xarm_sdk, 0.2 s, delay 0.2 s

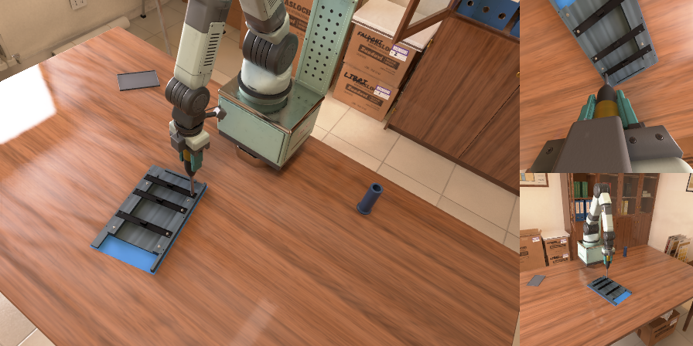R 318 -37 943, -1 0 -100, -13 -99 0, 36. Camera 781 397 1703, -56 -28 -78, -57 81 12
arm.set_servo_cartesian([318.4, -37.4, 943.4, 179.9, 0.4, -7.4])
arm.set_gripper_position(329)

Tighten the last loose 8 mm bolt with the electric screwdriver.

arm.set_servo_cartesian([318.0, -37.5, 940.3, 180.0, 0.0, -7.4])
arm.set_gripper_position(0)
